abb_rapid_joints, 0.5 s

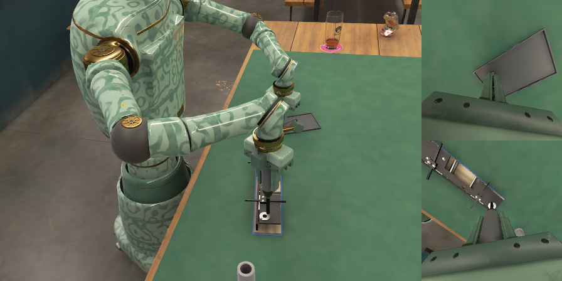R joints 98 59 -93 100 120 -103 13, 505 -326 158, 0 0 -100, 86 -50 0, 33. L joints 70 30 -81 94 96 -103 -15, 481 131 15, 0 0 -100, 93 -36 0, 2. Torso joints 279. Base. Camera 616 -1026 856, -26 74 -62, 96 27 -9
T_ROB_R: MoveAbsJ [98.1,58.6,-93.4,99.6,120.3,-102.7,13.4], vmax, fine, tool0;
T_ROB_R: g_MoveTo 32.5;
T_ROB_L: MoveAbsJ [69.8,30.4,-80.9,94.5,96.2,-103.2,-15.4], vmax, fine, tool0;
T_ROB_L: g_MoveTo 1.8;
Set_torso [279.1];
Set_base [0.0,0.0,0.0];

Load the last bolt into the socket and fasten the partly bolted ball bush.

T_ROB_R: MoveAbsJ [97.7,58.5,-93.5,99.5,119.8,-102.3,13.3], vmax, fine, tool0;
T_ROB_R: g_MoveTo 0.9;
T_ROB_L: MoveAbsJ [69.8,30.3,-80.9,94.3,96.2,-103.2,-15.5], vmax, fine, tool0;
T_ROB_L: g_MoveTo 0.0;
